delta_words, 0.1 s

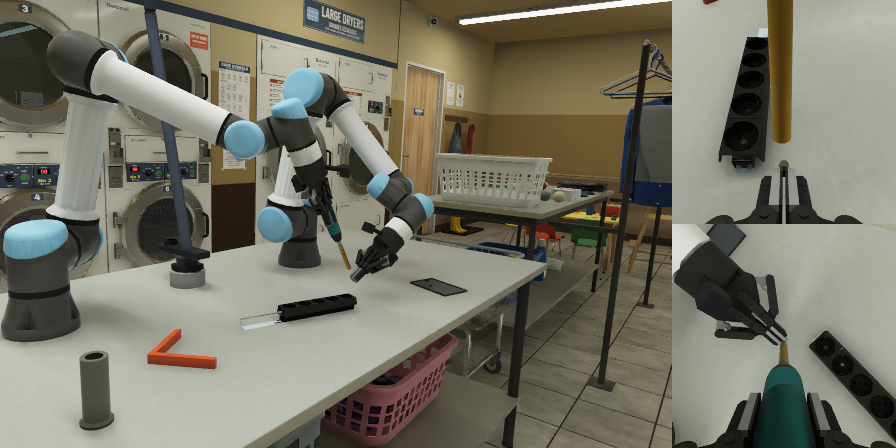R -13 189 1255, 36 90 24, -14 31 -94, 32. L 76 359 1316, -65 63 -43, -55 0 84, 2. Camera 1196, 1 17 99, 100 -4 0

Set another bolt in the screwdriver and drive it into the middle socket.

R right 4 down 14 away 3 tipaway 0 close 10 L right 0 close 2
